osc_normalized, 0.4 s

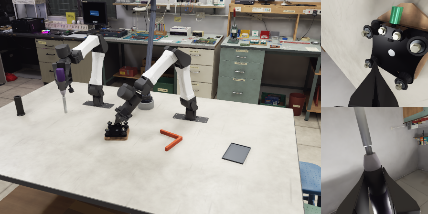R 462 -235 272, 88 46 -14, -46 89 0, 31. L 380 -12 74, 35 -56 -75, -8 78 -62, 0. Camera 1578 656 777, -86 -30 -41, -33 94 -1

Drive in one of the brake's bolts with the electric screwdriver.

[-0.186, 0.455, -0.040, 0.001, -0.008, 0.390, 0.44, 0.000, 0.000, 0.000, 0.000, 0.000, 0.000, 1.00]
